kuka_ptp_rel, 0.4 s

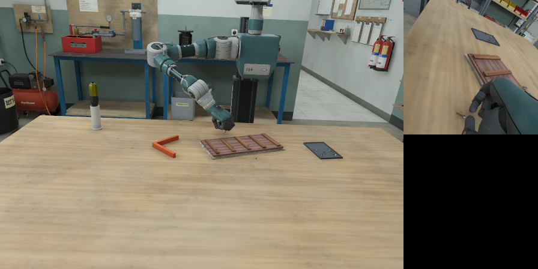R joints 76 74 -101 117 107 -38 -35, 402 -161 13, -12 12 -99, 43 90 6, 0, tips 18 36 106, 18 58 108, 7 44 74, -10 40 66, -21 39 59. Torso joints 600. Base. Camera 1688 -298 527, -92 3 -38, 1 100 4

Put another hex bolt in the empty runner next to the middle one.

PTP_REL {A1 -0.26, A2 -0.14, A3 -0.06, A4 0.18, A5 -0.40, A6 0.37, A7 0.00}
